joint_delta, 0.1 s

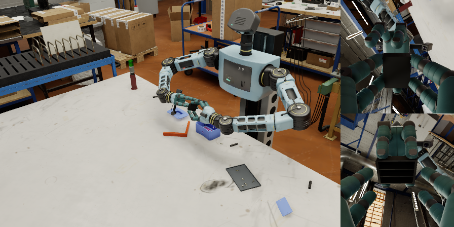R joints 66 55 -82 105 2 48 -48, 431 -16 206, -9 99 13, -87 -1 -49, 61, tips 19 -39 131, 19 39 131, -19 38 130, -19 -39 131. L joints 74 57 -90 109 0 38 43, 439 8 190, 0 -100 0, 50 0 -87, 30, tips 19 22 131, 19 -24 131, -19 -24 131, -19 23 131. Torso joints 571. Base. Camera 1293 983 929, -50 -70 -51, -79 61 -6

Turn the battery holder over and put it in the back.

R500500500500500499500493t500507500i500494500m500494500r500507500 L500500500500500500500485t500488496i500519493m500518494r500483494
